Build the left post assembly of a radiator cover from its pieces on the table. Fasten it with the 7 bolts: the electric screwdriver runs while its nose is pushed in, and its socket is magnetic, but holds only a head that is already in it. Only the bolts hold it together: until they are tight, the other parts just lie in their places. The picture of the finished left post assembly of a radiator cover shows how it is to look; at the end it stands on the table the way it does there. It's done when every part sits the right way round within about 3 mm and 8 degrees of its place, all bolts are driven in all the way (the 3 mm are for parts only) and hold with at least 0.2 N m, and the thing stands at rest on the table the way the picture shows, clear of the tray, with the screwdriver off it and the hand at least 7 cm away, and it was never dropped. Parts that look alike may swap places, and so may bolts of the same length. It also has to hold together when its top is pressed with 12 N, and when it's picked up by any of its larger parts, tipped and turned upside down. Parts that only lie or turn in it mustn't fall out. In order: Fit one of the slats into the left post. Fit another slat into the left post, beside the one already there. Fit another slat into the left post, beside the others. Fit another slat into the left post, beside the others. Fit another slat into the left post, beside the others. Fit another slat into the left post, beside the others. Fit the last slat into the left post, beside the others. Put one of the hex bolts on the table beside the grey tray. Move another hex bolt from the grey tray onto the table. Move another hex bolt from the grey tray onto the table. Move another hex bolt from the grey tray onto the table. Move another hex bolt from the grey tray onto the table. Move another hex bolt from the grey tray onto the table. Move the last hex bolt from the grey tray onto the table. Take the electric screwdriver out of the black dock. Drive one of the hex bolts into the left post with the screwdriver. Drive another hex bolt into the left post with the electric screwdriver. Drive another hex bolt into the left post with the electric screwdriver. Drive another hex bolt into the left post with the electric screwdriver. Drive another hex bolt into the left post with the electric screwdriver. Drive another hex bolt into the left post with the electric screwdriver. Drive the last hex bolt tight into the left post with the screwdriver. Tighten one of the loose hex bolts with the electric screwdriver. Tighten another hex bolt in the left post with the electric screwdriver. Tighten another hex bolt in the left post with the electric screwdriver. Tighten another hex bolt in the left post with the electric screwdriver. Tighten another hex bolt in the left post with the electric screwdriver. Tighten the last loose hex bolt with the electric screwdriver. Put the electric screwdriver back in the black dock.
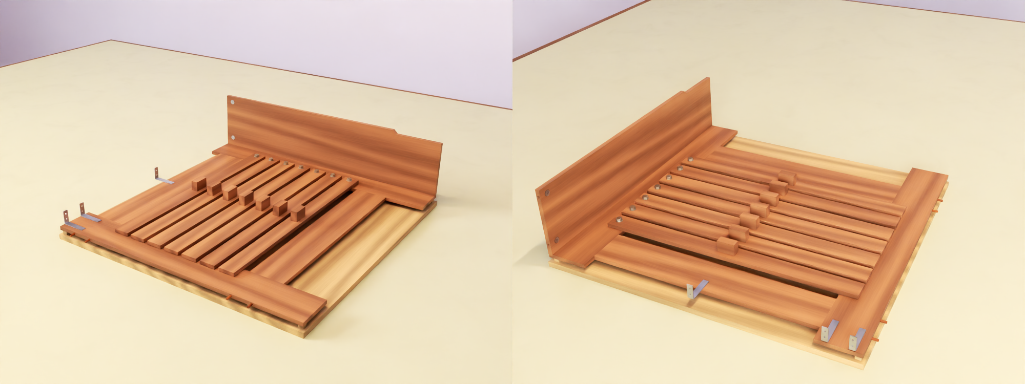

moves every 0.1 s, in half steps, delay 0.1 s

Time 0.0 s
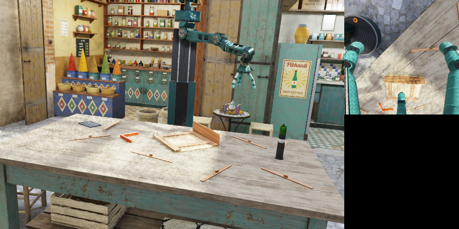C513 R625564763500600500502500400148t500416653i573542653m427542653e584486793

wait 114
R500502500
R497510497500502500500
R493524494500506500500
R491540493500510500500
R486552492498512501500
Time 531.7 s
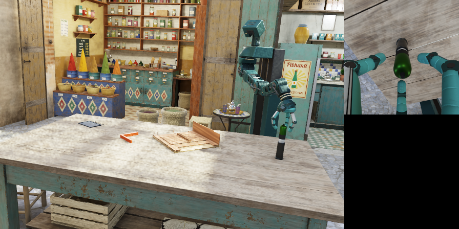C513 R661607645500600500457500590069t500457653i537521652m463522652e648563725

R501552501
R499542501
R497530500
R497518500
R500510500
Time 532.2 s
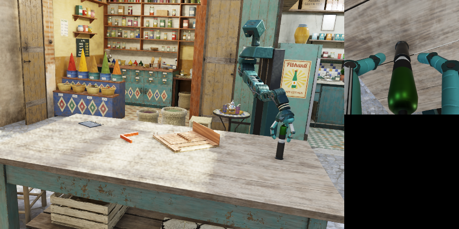C513 R661619645500600500457500590069t500457653i537521652m463522652e648566727

hold
R500500500
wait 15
Rt500502500i499500500m501499500
Rt500506500i496498500m504498500
hold
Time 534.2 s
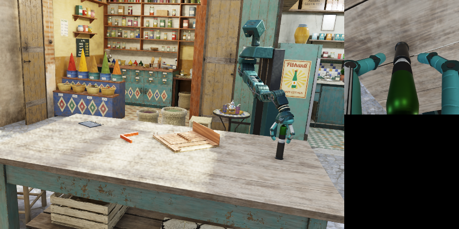C513 R661620645500600500457500590068t500458653i537521652m463521652e648567727

Rt500506500i496498500m504498500
Rt500506500i496498500m504498500
Rt500506500i496498500m504498500
Rt500506500i496498500m504498500
Rt500506500i496498500m504498500
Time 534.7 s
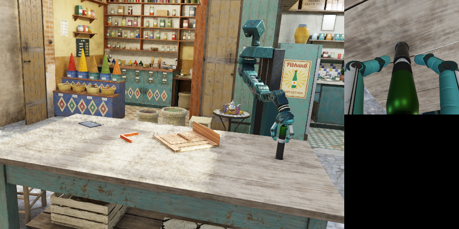C513 R661620645500600500457500590051t500469653i530518652m470518652e648567727

Rt500506500i496498500m504498500
Rt500506500i496498500m504498500
Rt500506500i496498500m504498500
Rt500506500i496498500m504498500
Rt500506500i496498500m504498500
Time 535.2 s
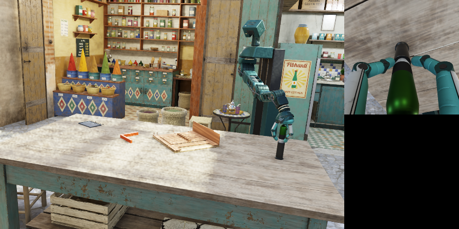C513 R661620645500600500457500590037t500477653i525514652m475514652e648567727

Rt500501499i496498500m504498500
Ri496498500m504498500
Ri496498500m504498500
Ri501500500m504498500
Rt500502499i497498499m502499499
Rt500515494i482490491m517490491
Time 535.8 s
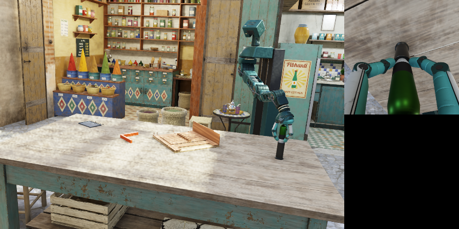C513 R661620645500600500457500590031t500477653i522513653m480512653e648566727

Rt500525487i469482480m529483481
Rt500530482i464479472m535480473
R499496501i464479473m534480474
R500490503t500528483
R499480501i465480474
R500468500
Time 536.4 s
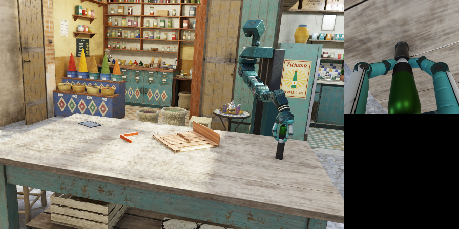C513 R661620645500600500457500590026t500480651i520511652m482511652e648567727

R500448497
R501436499
R501426501
R502424504
R500428503
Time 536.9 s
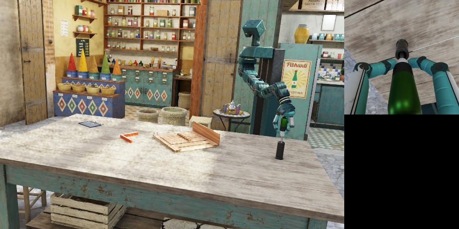C513 R661604645500600500457500590026t500480651i520511652m482511651e648561725

R500436500
R500448500
R499462501
R499480501
R499490501
